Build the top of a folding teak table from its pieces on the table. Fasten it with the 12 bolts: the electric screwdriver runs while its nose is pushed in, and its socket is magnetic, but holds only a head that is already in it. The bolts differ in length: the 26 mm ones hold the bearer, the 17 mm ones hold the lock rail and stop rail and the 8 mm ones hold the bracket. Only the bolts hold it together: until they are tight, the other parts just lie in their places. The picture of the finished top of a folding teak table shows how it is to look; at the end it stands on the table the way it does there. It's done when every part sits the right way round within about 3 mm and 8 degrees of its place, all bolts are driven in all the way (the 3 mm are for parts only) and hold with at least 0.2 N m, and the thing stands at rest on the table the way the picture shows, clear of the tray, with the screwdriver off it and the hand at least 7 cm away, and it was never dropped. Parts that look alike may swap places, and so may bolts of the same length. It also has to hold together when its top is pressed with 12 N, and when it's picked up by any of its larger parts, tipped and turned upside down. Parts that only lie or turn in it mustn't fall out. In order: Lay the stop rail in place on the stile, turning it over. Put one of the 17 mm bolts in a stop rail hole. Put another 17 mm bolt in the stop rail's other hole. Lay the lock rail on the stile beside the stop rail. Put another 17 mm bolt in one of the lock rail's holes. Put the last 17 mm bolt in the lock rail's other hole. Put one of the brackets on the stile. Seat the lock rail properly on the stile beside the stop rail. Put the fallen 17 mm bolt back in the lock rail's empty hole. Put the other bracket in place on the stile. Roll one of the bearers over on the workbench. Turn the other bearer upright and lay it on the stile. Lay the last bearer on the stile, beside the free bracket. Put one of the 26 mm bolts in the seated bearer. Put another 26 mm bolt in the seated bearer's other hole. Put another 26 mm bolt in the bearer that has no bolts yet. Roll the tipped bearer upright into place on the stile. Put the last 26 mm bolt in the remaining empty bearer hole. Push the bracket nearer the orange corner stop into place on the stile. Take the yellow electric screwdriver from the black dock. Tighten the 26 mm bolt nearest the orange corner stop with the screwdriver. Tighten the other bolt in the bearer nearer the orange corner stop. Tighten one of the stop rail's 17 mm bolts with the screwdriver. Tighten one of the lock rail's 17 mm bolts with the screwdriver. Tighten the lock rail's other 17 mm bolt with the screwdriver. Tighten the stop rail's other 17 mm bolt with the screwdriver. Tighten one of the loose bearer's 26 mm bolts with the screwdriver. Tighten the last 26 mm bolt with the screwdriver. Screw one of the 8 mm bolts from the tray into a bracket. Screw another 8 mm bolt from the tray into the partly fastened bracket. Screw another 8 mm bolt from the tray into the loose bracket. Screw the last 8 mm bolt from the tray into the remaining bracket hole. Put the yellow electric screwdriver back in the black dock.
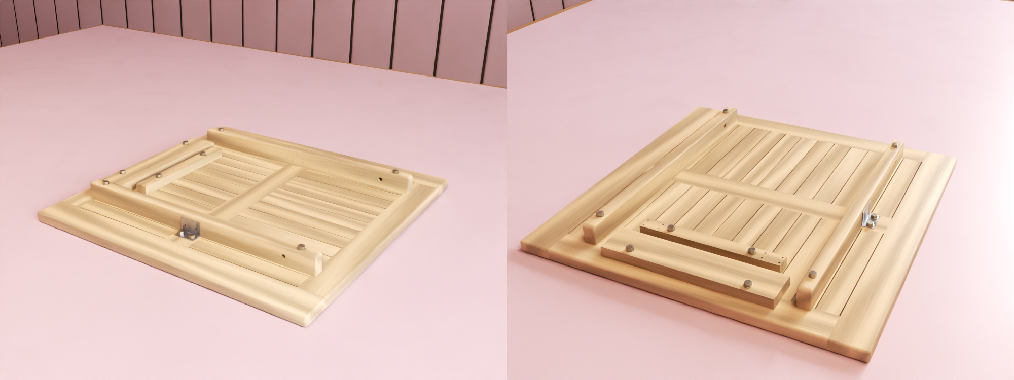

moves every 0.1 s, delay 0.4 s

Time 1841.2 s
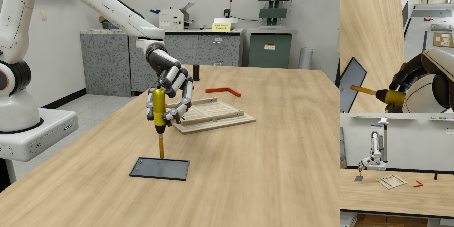C520 R490566425465562430589499454027t521542676i534591678m509589677r486561579l469560572e393468485

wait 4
R499500501t501510498i499496499m500496499
R499504504
R500507506
R500507504
R499504501t500509498
R497502500
R496500499
R495499499
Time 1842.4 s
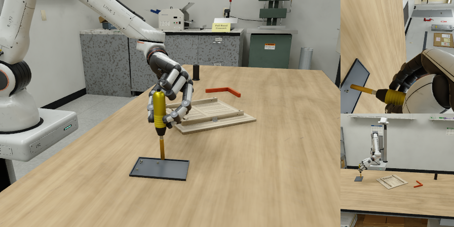C520 R490568427465562430589499454027t522542676i533591678m509589678r486561579l469560572e394469485

R495498499
R496498499
R496498499
R495499499
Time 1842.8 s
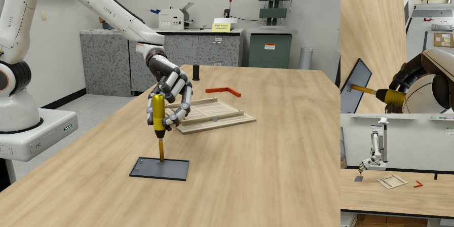C520 R489570426465562430589499454027t522542676i533591678m509589678r486561579l469560572e395469485

R495499499
R496499499
R496498500
R495498501
